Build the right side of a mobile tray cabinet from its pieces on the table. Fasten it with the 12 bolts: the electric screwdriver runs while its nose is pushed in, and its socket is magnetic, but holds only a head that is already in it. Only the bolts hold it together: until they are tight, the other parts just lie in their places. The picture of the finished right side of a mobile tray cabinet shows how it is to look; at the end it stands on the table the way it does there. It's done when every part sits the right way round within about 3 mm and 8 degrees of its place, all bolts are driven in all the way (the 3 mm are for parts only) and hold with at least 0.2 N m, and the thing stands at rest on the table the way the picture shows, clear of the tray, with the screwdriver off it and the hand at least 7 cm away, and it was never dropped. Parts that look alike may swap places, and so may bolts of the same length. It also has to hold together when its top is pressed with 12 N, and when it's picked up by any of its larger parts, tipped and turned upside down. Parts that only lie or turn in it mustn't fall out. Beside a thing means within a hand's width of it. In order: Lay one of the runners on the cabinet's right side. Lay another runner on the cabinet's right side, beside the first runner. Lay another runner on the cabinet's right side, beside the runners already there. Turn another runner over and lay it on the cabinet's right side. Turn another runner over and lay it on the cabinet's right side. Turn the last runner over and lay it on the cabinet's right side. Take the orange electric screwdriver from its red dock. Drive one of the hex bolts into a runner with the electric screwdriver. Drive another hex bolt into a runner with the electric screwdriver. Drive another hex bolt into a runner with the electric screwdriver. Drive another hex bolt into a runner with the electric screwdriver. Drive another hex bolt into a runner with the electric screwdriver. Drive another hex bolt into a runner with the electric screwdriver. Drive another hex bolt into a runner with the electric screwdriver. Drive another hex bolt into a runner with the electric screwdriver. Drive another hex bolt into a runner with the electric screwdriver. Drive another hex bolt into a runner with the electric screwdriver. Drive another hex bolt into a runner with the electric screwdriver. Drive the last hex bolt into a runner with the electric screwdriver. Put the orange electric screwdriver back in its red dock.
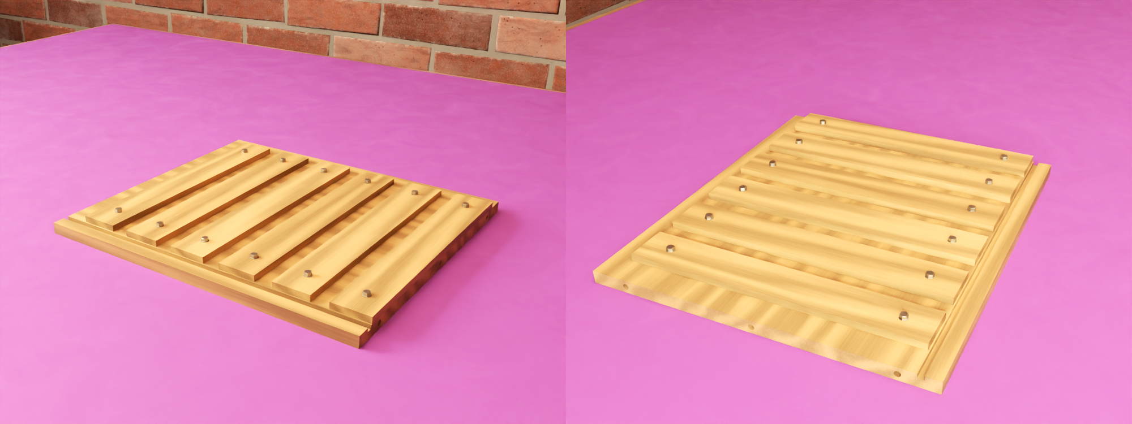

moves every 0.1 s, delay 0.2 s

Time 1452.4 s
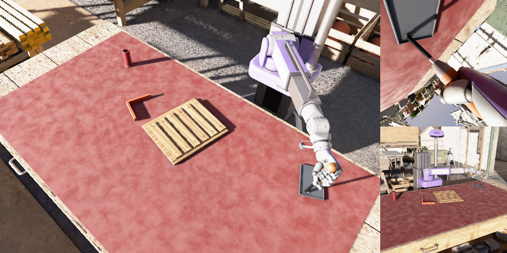C552 R612737368442507419576538448000t536565602i519531573m505529574r492526568l480528567e621722448

R506499498500506500500i501499494r500501490
R505499499500506500500
R505499499500506500500m501500498
R506499499500507499500
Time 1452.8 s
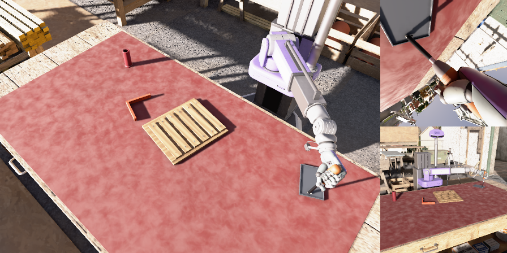C552 R614737367436507424572538442000t536565602i519531574m505529574r492526568l480528567e626722446

R506499498500507499500
R506499498499506500500
R506498499499506500500
R506499499500506500500
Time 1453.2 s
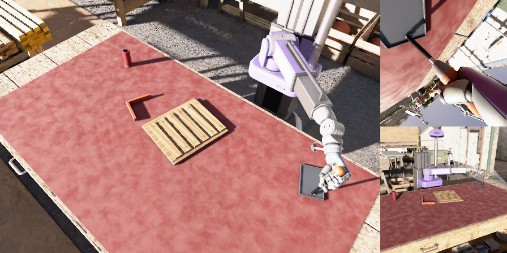C552 R616737367429507430567538436000t536565602i519531574m506529574r492526568l480528567e631722444

R506499499500506499500
R506498499500506499500
R506498499499506500500
R505498499499506500500l503501484
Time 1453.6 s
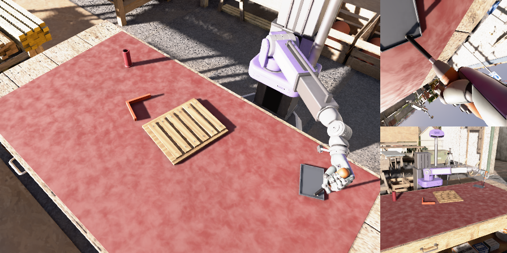C552 R618737366424507435562538431000t536565602i519531574m506529574r492526568l480528567e637722441

R502499499500506500500
R500499498500506499500
R498499498500506499500
R498498498500506500500
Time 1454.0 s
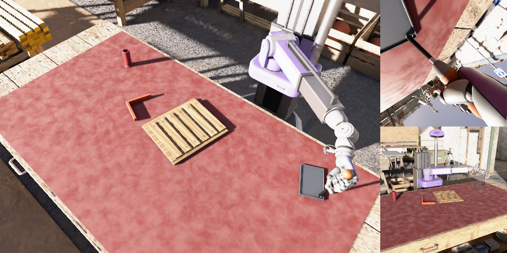C552 R620736366420506441557538427000t536565602i519531574m506529574r492526568l480528567e640722439

R498499499500506500500i501499493
R499499500499506500500t497503498
R500498501
R501498500l502500484
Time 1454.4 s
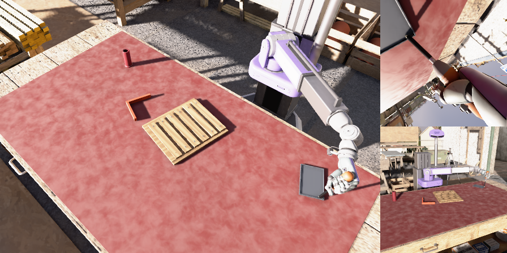C552 R619737365415507448551538423000t536565602i519531574m506529574r492526568l480528567e643722436

R502499500500501500500
R502499500m499500498
hold
R500498501499500499500t498503499l502500485
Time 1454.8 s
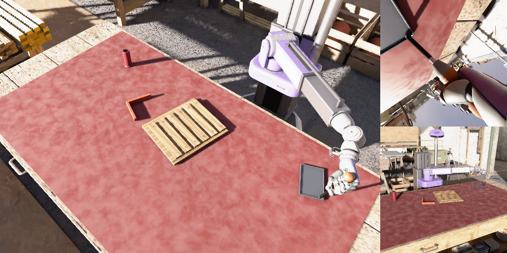C552 R619737365413506451548538421000t536565601i519531573m506529574r492526568l480527567e645722435

R500498501
hold
Rm501500498
hold
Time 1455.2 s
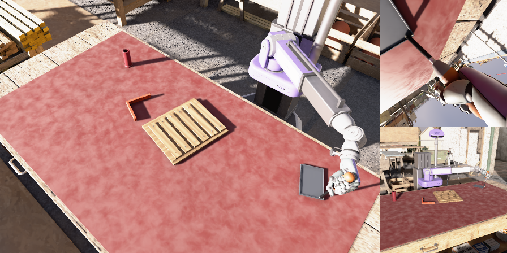C552 R620736365413506451548538421000t536565602i519531574m505529574r492526568l480527567e645722435

hold
Rt499504498
Rl503501484
R499498502
R499498503
R500496502
R498496501500501498500
R493496501500504495500
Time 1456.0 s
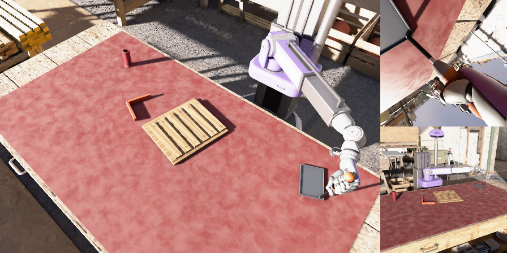C552 R619736365413506451548538421000t536565602i519531573m506529574r492526568l480528567e645722436

R487497501500506492500
R482498502501509488500
R479499502502512485500t498503498l502500485
R479501504502514484500
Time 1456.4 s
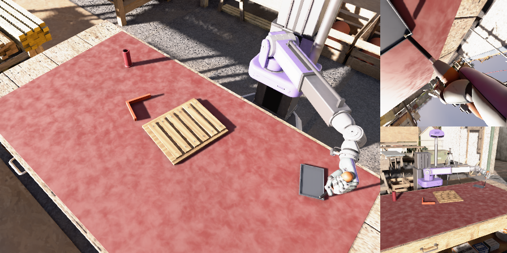C552 R616736365411512456546534418000t536565602i519531573m506529574r492526568l480528567e643719433

R481504505501514485500m499500498
R481506507501514485500
R481507507502514484500
R483507507502514484500
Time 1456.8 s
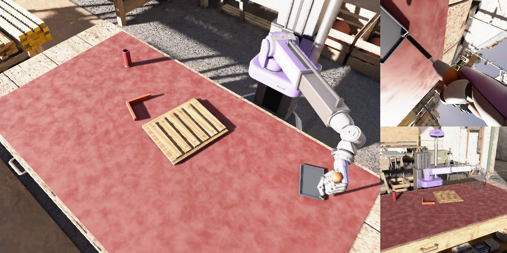C552 R609738366409529470538528412000t536566601i519531573m506529574r492526568l480527567e639715430

R486508506501514485500
R487508507501515485500i501500493m501500498
R489508509502515486500t498503499
R490508510502515486500
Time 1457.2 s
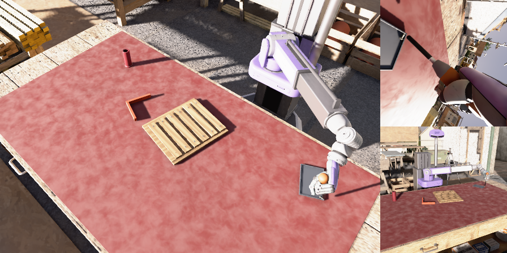C552 R602743370414550490524523406000t536566601i519531574m505529574r492526568l480527567e633712424

R490509510502515486500
R491509510502516486500
R493510511502516486500
R495510512502516486500
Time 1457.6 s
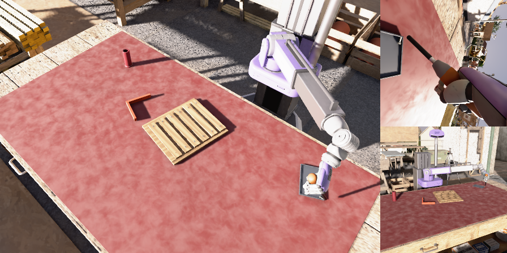C552 R598748374424565508509523403000t536565602i519532573m506529574r492526568l480527567e628710420

R496510513502516487500
R498510514503516488500
R500510515503517488500r499501490
R502509515503517488500
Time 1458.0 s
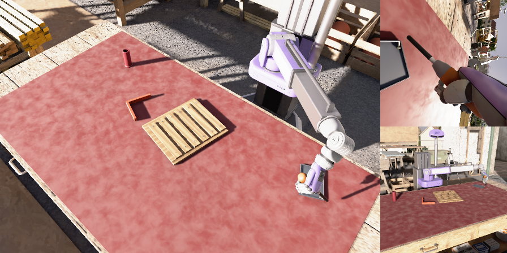C552 R596753378438575523494525403000t536565602i519532573m506529574r492526568l480527567e624710418

R503508515503517488500
R505507516504517488500
R506506516504516489500t498503499i500499494m499499498r500501490
R505504515503514491500
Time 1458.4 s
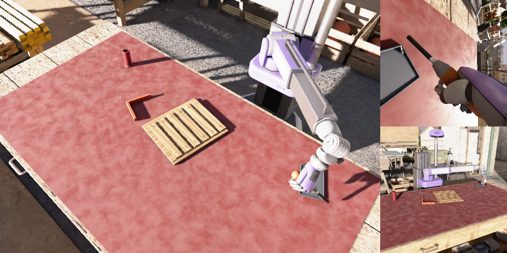C552 R598758385461583540475532409000t536565602i519532573m506529574r491526568l480527567e620710416

R504503512503512493500
R503501508502508495500t497503498
R503500505501505497500
Rm501500498
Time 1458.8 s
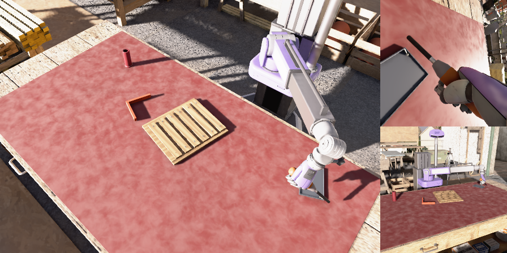C552 R600761390478584550462540416000t536565603i519532574m505528574r491526568l480527567e618710415

R500498501500501499500i501499493
hold
hold
hold
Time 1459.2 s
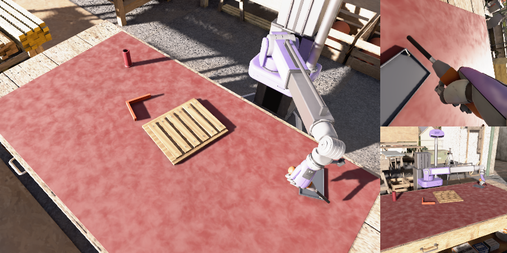C552 R601762391481584551460542418000t535565602i519532574m506529574r491526568l480527567e617710414

R500497501499500500500
hold
Rt499502498
Ri502499493r501501490
Rl503501485
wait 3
Rr500501490
Rt498502500i501499493
hold
Rm500501498r499501490l502500485
hold
Ri500499493
hold
Rm499500498
hold
hold
R499499503500500499500t498503498
R498500507501502497500m500499498
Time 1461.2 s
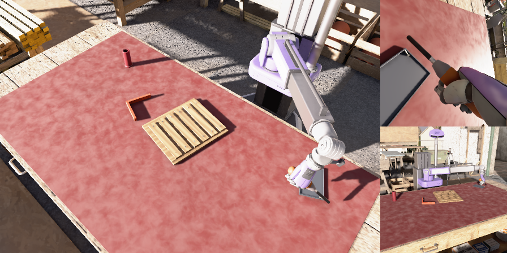C552 R601761391481584551460541418000t536565602i519532573m505529574r491526568l480528567e617710415

R495502513503504494500
R492504520506506491500m501499498
R490506524508508490500r500501491
R490506525508508490500
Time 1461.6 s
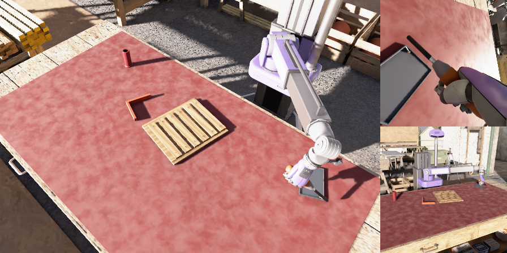C552 R600763394487583554460546421000t536565601i519531573m505529574r491526568l480527567e615711415

R492504520506506491500
R494502513504504494500m500500498
R498501506502502497500
R499502502
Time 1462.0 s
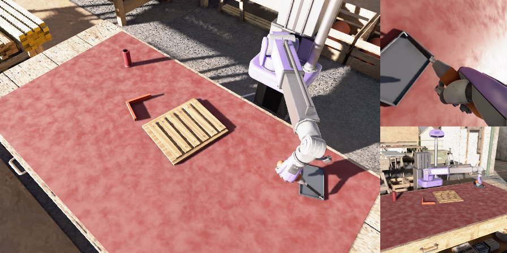C552 R597766404503577563459559430000t536565601i519531573m506529574r492526568l480528567e604713418

R500503501i501499493
R501504500
R501503500r501501490
R500502500
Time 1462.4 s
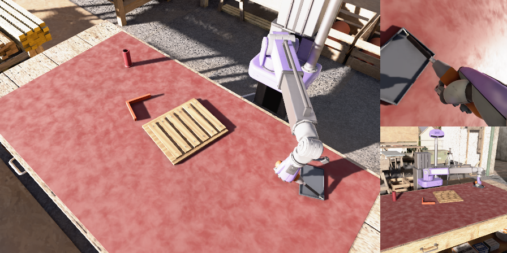C552 R597767404504577564459560431000t536565601i519531573m506529574r492526568l480528567e604714418

R499500500t498503499
R499499499
R499499498i501499494
R499499498r500501490
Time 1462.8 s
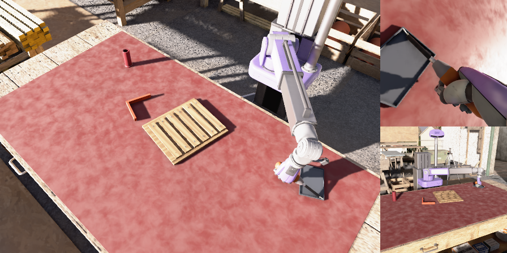C552 R597768403505577564460560431000t536565602i519531573m506529574r492526568l480528567e604715417

hold
R499498500
hold
Rr499501490
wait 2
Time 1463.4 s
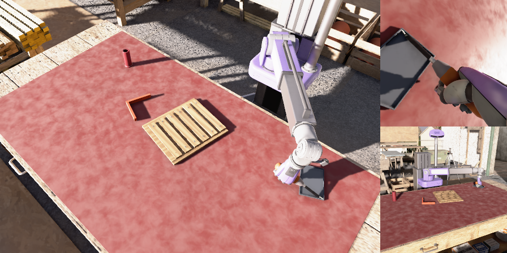C552 R596769402505577564460560431000t536565602i519531573m506529574r491526568l480528567e603716416

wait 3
R500499501
Rt498504498
R501500501
R502500500
R503499500r500501491
R503499499
R503499499
R503499499
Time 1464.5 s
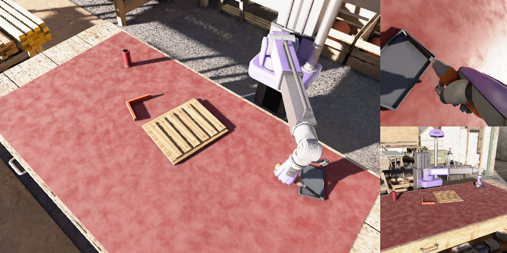C552 R597769402505577563460560430000t536565602i519531573m506529574r491526568l480528567e604716416

R501499498496498504500
R499500497491495507500
R499500497492495506500
hold
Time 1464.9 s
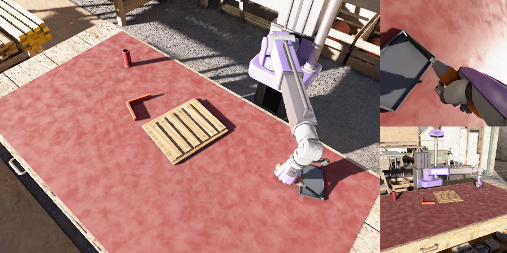C552 R597769402502579561460557428000t536565602i519531574m506529574r491526568l480527567e604716417

Rr501501490
hold
hold
Rt499504497
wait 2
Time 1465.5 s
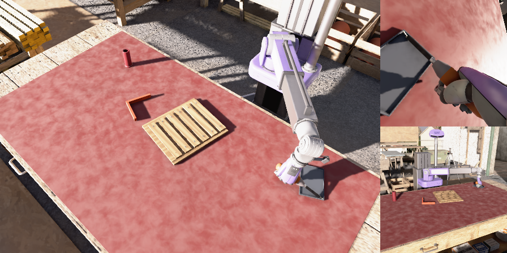C552 R596770401498583556461551423000t536565601i519531574m506529574r492526568l480527567e606716420

R501499500
R498500502
R496500503498499502500r500501490
R495501500493496505500
R496500498490494507500t498503499
R500500497492496506500
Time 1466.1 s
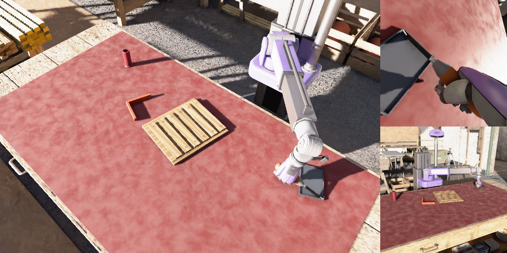C552 R595770401497584554462549422000t537566601i519531573m506529574r492526568l480528567e605716422

R504499498m500501498
Rr499501490
R503498498499499502500
R501499496494496505500
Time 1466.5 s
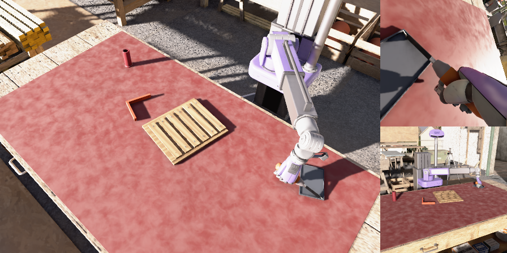C552 R595770400490588546463540416000t536565602i519531574m506529574r492526568l480528567e608717426

R499499496491494506500m500500498
R496499499493496505500
R494499501495498504500
R493500499492496505500m500499498
